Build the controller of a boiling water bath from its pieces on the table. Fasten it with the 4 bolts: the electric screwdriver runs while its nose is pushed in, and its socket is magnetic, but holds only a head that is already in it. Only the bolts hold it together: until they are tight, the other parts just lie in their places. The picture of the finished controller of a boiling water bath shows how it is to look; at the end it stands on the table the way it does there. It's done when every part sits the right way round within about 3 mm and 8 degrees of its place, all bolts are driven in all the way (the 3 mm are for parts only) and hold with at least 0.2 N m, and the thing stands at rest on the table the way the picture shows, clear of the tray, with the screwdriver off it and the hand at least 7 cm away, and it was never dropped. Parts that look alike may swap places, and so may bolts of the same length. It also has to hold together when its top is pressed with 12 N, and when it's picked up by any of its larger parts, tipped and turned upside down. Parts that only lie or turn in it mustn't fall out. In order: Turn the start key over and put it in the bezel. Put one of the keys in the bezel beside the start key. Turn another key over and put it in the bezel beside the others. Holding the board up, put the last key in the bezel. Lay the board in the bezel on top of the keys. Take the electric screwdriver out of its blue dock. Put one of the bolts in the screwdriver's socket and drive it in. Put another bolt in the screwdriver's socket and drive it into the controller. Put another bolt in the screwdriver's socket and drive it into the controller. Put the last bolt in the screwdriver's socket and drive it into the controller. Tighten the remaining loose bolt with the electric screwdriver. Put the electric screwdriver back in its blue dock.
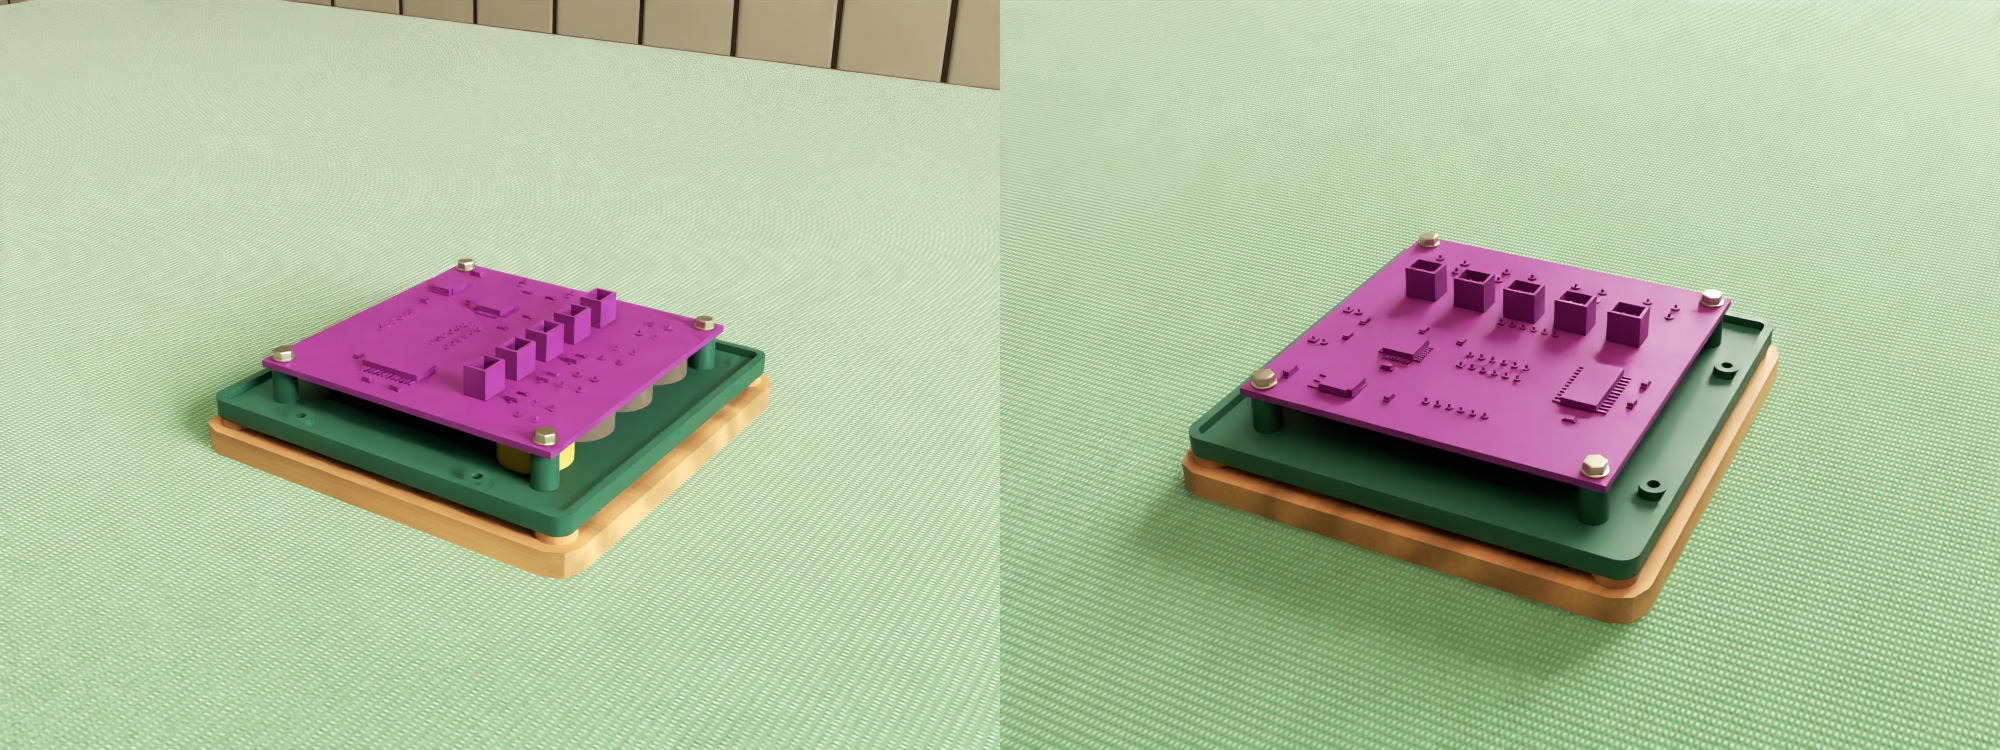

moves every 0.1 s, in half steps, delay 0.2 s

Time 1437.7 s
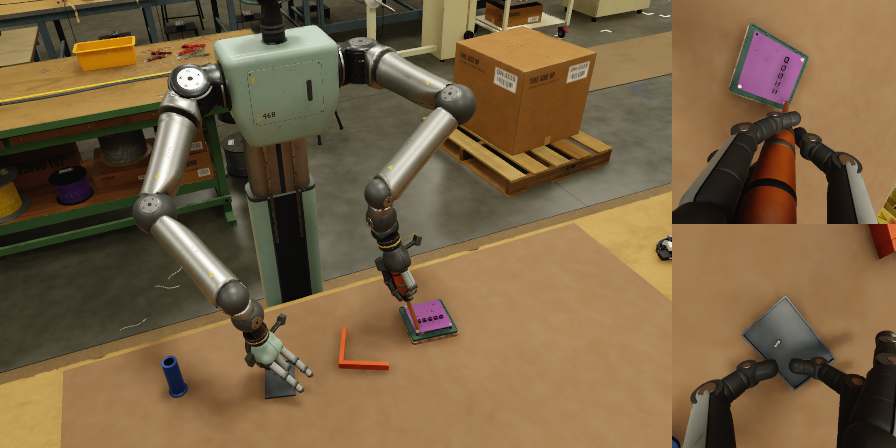C537 R443791484514598512587494451010t500485629i523599632m500513630r477599632e382686517 L531762522526595483550472418022t500518645i523508642m500478647r477507642e562648565

hold
hold
Li500500501
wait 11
Li500499500
hold
hold
hold
hold
Li500503498r500499501
hold
hold
Li500500501r500501500
Li500499501
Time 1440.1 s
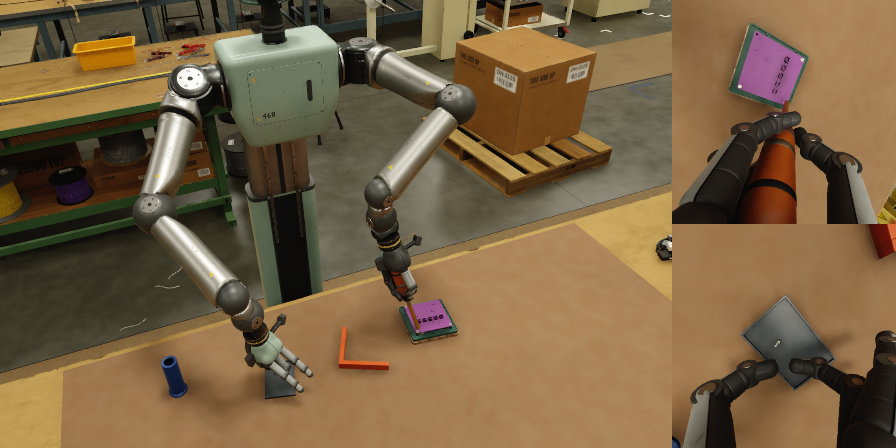C537 R443791484514598512587494451010t500485629i523599632m500513630r477599632e382686517 L531762522526595483550472418022t500518645i523509641m500478647r477506642e562648565

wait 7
Li500499500
hold
Li500499501
hold
Li500502499
hold
hold
Li500501499
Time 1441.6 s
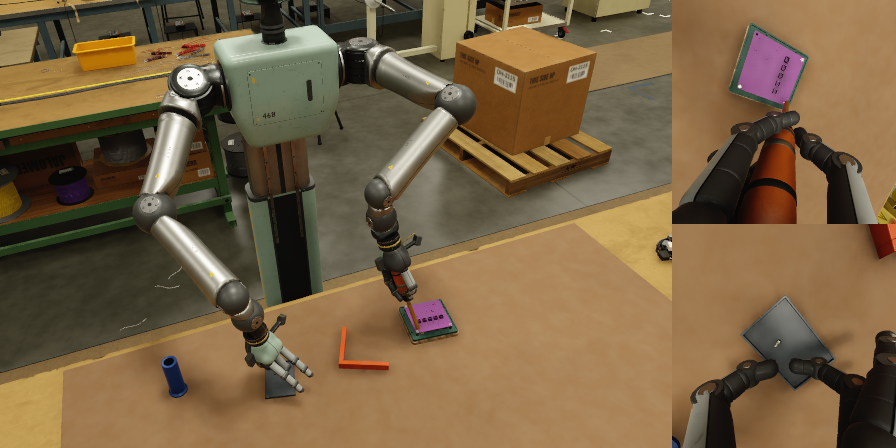C537 R443791484514598512587494451010t500485629i523599632m500513630r477599632e382686517 L531762522526595483550472418022t500518645i523508642m500478647r477507642e562648565

Li500499500r500501499
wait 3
Lr500499500
hold
Li500499501
hold
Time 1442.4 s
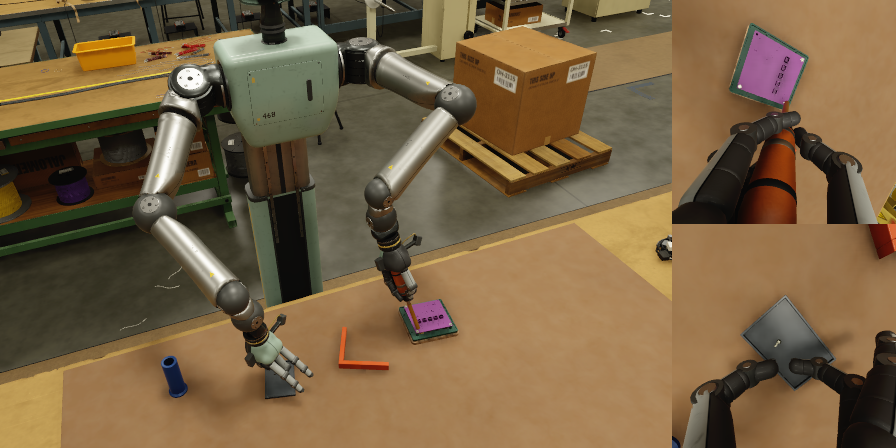C537 R443791484514598512587494451010t500485629i523599632m500513630r477599632e382686517 L531762522526595483550472418022t500518645i523508642m500478647r477507641e562648565

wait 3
Li500503499
hold
hold
Li500500499
hold
Li500499500
R500498504500502500500
R501500506500508502500 Li500499501
R499504508500516502500
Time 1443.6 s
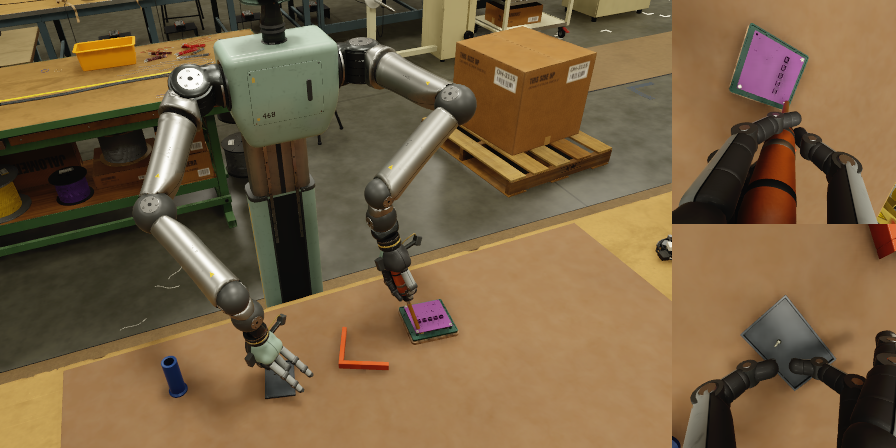C537 R443791484514598512587494451010t500485629i523599632m500513630r477599632e382686517 L531762522526595483550472418022t500518645i523509641m500478647r477507641e562648565

R499506510502524502500
R499506510502528504500
R499508512502528504500
R499506512502524504500
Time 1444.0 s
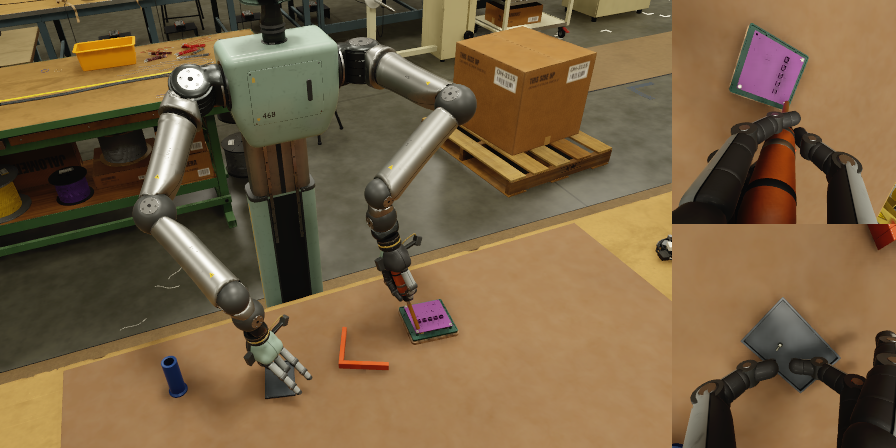C537 R443792486514598511581495441010t500485629i523599632m500513630r477599632e382687518 L531762522526595483550472418022t500518645i523508642m500478647r477507641e562648565

R499504508502516502500
R501500506500510500500
R498498504500504500500 Li500499501
hold
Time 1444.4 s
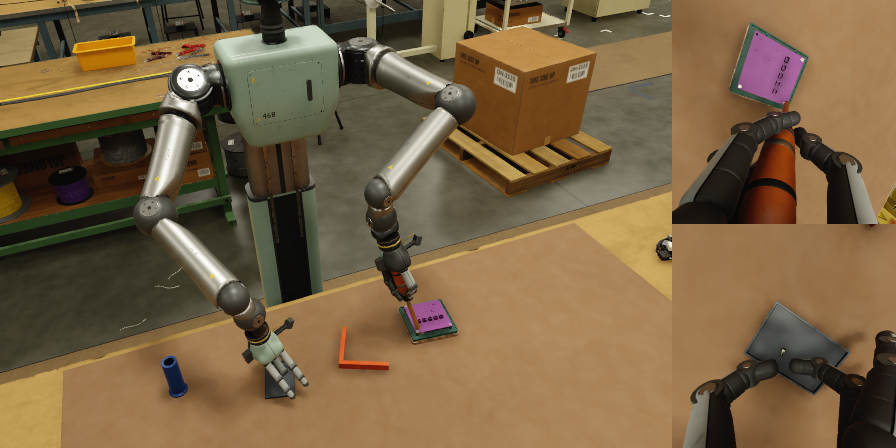C537 R443794487513599511569499428010t500485629i523599632m500513630r477599632e381689520 L531762522526595483550472418022t500518645i523508642m500478647r477507641e562648565

R500498502
hold
hold
Lr500499501
hold
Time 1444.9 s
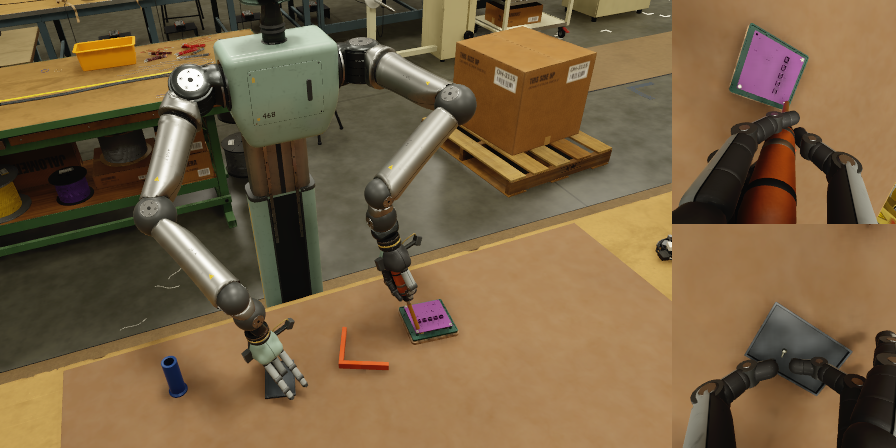C537 R443794487513599510568499427010t500485629i523599632m500513630r477599632e381689520 L531762522526595483550472418022t500518645i523507643m500478647r477506642e562648565

hold
Li500503498
hold
Lr500501500
Li500500499
Li500499500
Li500498501
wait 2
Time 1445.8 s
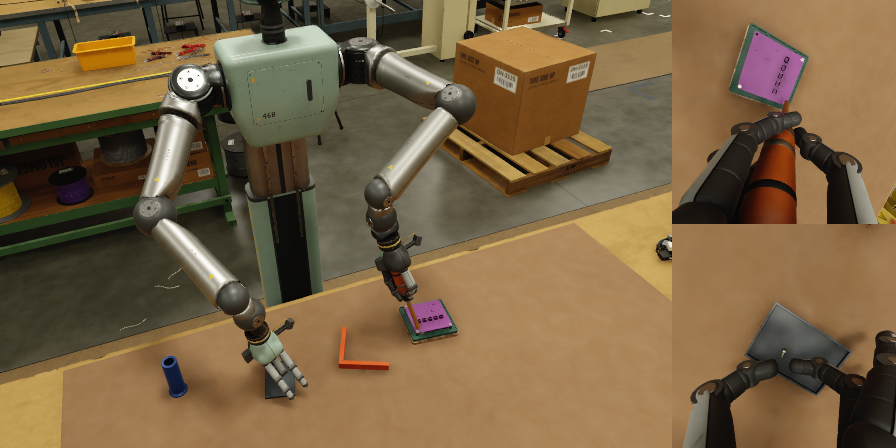C537 R443794487513599510568499427010t500485629i523599632m500513630r477599632e381689520 L531762522526595483550472418022t500518645i523509641m500478647r477507642e562648565

hold
Li500502499
hold
R500500504500504500500t500501499i500499501m500498499r500498501
R500504504498512498500t500502499i500497503r500496503
R500508504496520496500i500495504m500498499r500495504 Li500500499r500501499
R500508502496522496500i500497502r500496503e487506507 Li500499500
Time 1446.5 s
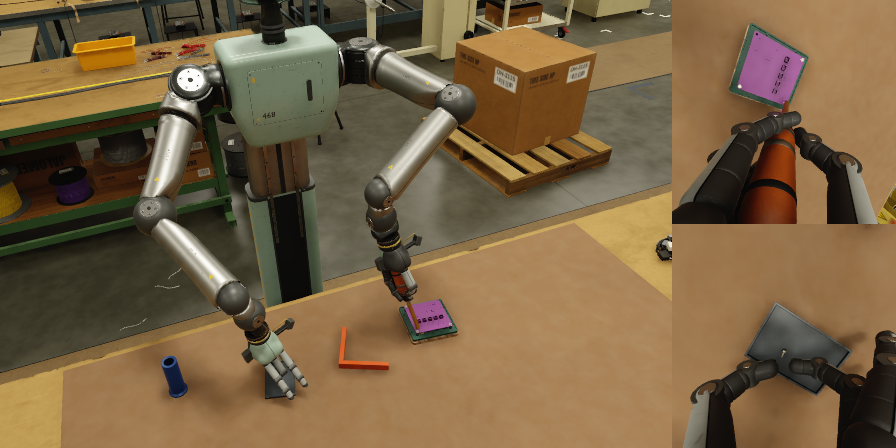C537 R443794487513599510567499426010t500485628i523599632m500513630r477598633e381690520 L531762522526595483550472418022t500518645i523509641m500478647r477507642e562648565

R500508504496520496500t500501500m500499500r500496503
R500508504496514498500i500498501m500499500r500497502
R500510504498508498500t500501500i500497502m500499500 Lr500499500
R502508502t500500501i500508493m500501501r500510492
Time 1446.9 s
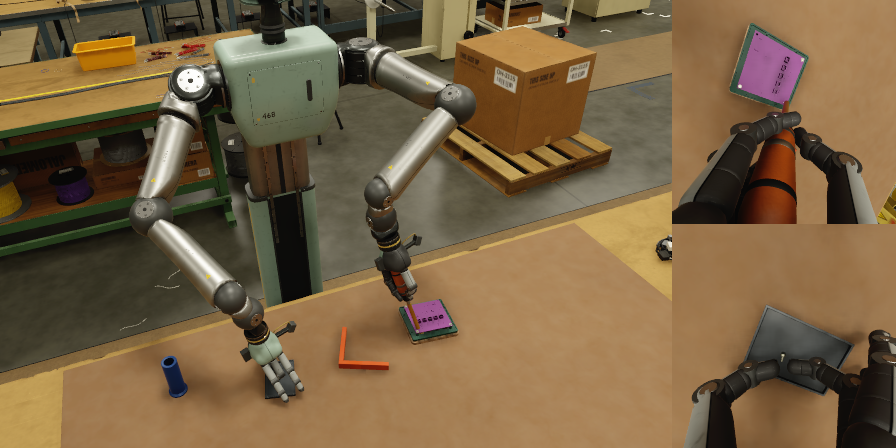C537 R444796488517598505555495417006t500487628i523594636m500511629r477593636e377691522 L531762522526595483550472418022t500518645i523508641m500478647r477507641e562648565

R500506502 Li500499501
R498504502m500501501
R498504502i500503498
R498502500
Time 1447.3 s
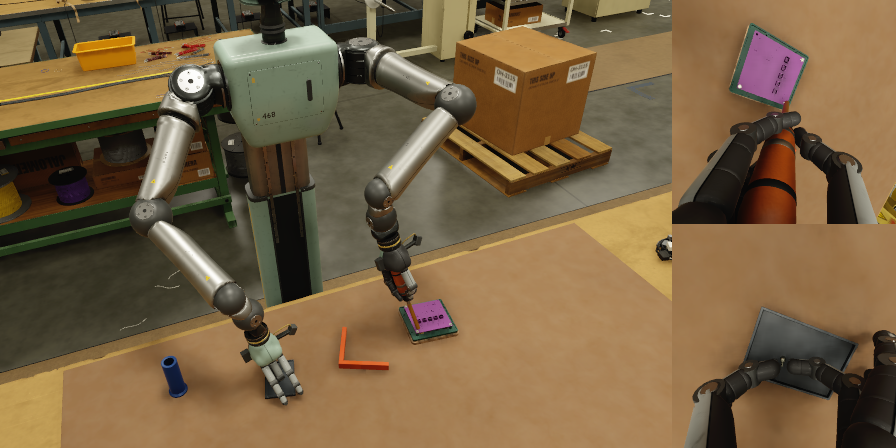C537 R444798488518598504552494415006t500487628i523597634m500511630r477597634e377692523 L531762522526595483550472418022t500518645i523508641m500478647r477507641e562648565

R498502500i500501500
R498502500
R498504500
R500498502
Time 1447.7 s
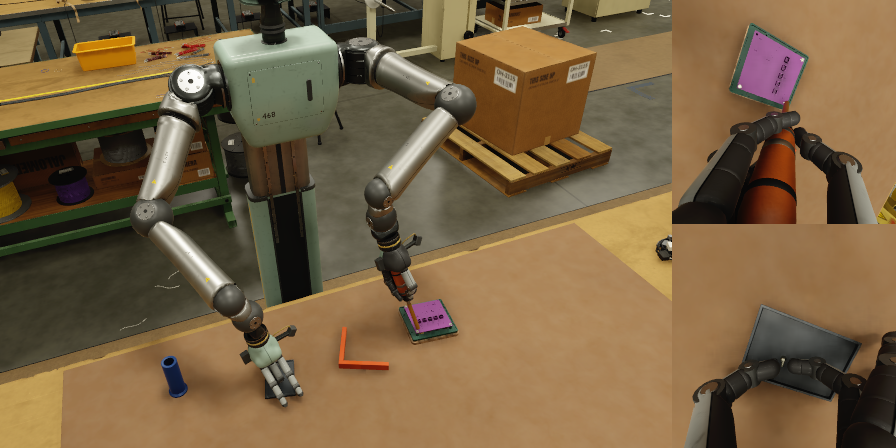C537 R443799487518598504552494415007t500487629i523603629m500511630r477602629e377693523 L531762522526595483550472418022t500518645i523508642m500478647r477507641e562648565

hold
hold
hold
hold
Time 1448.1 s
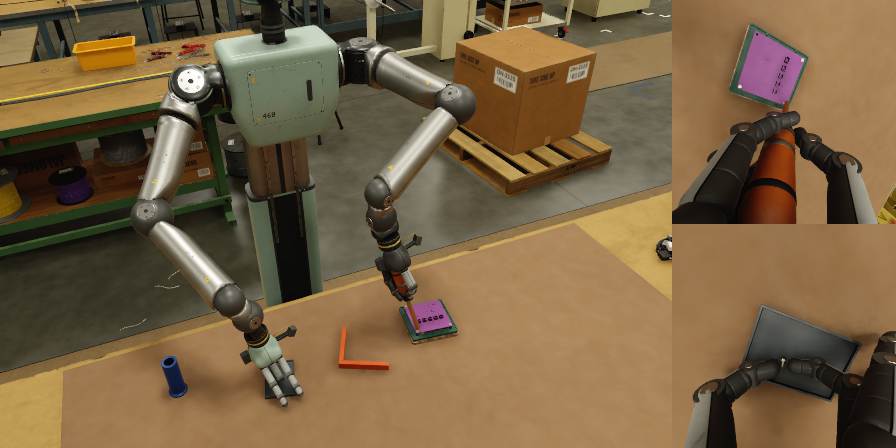C537 R444799487518598504552494415006t500487628i523602630m500511630r477602629e377693523 L531762522526595483550472418022t500518645i523508642m500478647r477507641e562648565

Rt500500501 Li500499501
hold
hold
Li500503498r500499501
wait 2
Li500501500r500501500
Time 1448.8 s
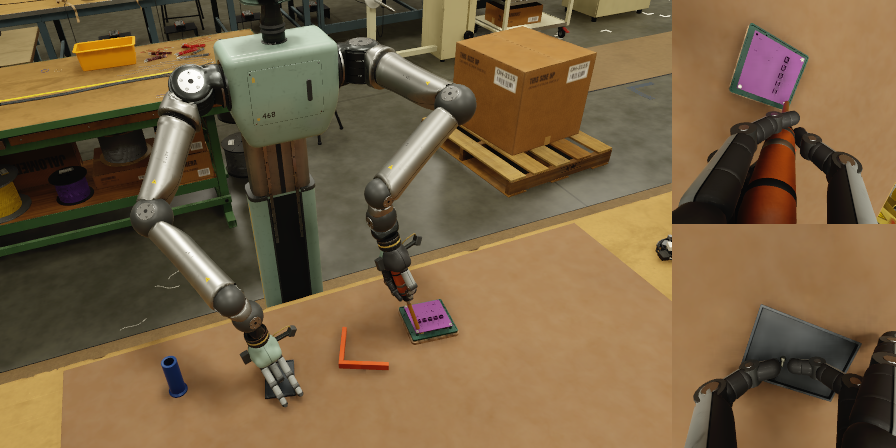C537 R443799487518598504552494415006t500487629i523602630m500511630r477602629e377693523 L531762522526595483550472418022t500518645i523508642m500478647r477506642e562648565

Rt500499501 Li500499501
R500498502
Lt500480491
R500502500
R500504500t500502500m500498500
R500504502t500505500m500496500
Rm500496500
Rm500495501
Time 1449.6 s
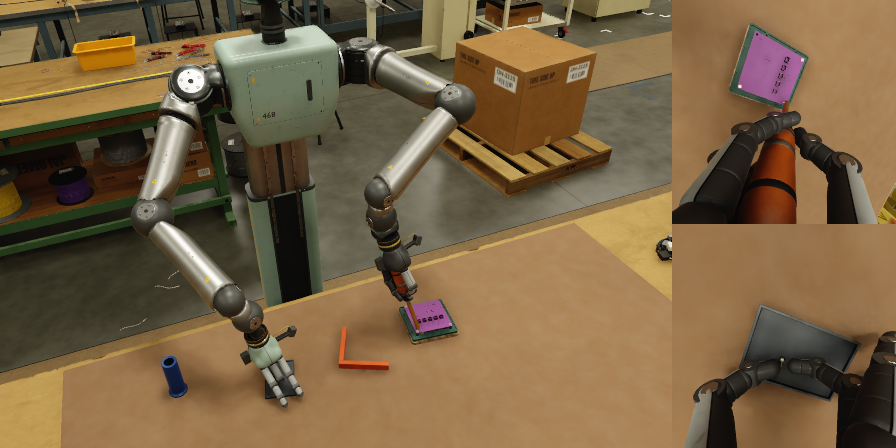C537 R444799487518598504552494415006t500487629i523602630m500511630r477602629e378693523 L531762522526595483550472418022t500518645i523508642m500478647r477507642e562648565

Rt500503501m500496500 Li500499500
Rt500500501m500499500
Rt500500499i500499500m500498498r500498502 Li500499501
Ri500497502r500495504 Li500499501
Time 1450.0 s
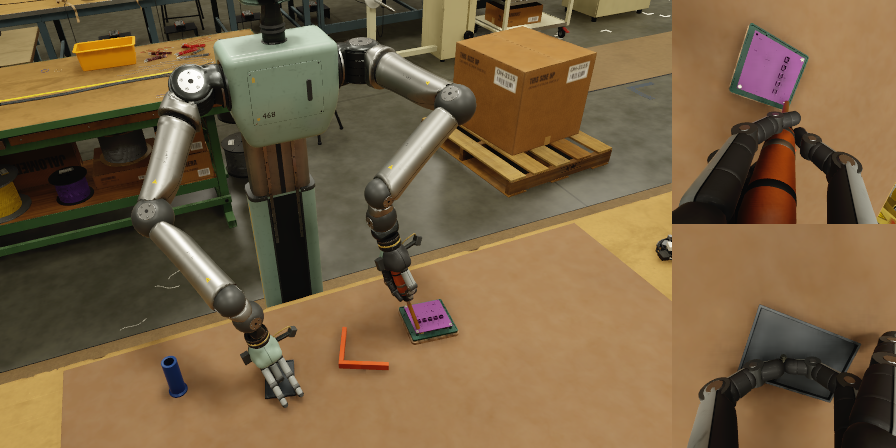C537 R444800487518598504552494415000t500492628i523602630m500507631r477602629e378693523 L531762522526595483550472418022t500518645i523508642m500478647r477507642e562648565

Rt500501500i500497503m500497499r500494505 Lt500481492i500502499
Ri500499501r500494505
R498500502t500502500m500495498r500494504
R498496502t500504498i500498501m500491495r500494505 Li500501499
